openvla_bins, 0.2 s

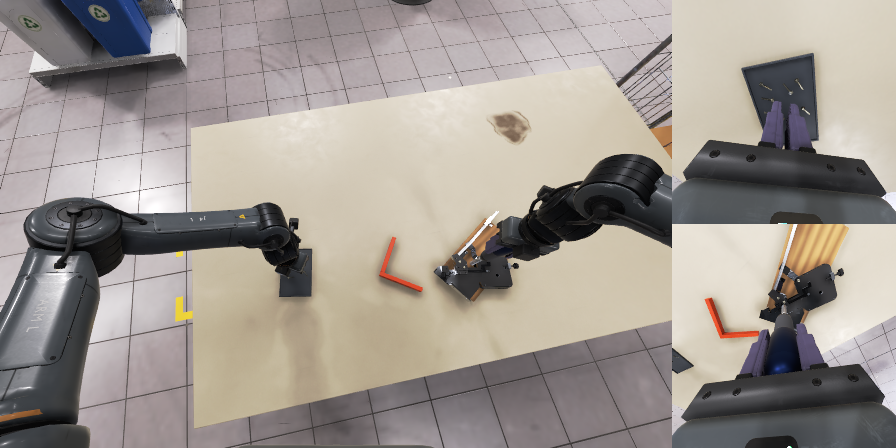R 382 58 646, 1 35 94, 97 24 -10, 35. L -125 123 825, 1 34 94, 94 33 -13, 10. Base. Head 0 69. Camera 857, 0 -36 -93

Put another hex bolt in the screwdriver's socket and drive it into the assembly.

128 128 128 128 128 128 0 129 125 130 127 149 190 27 128 128 128 128 128
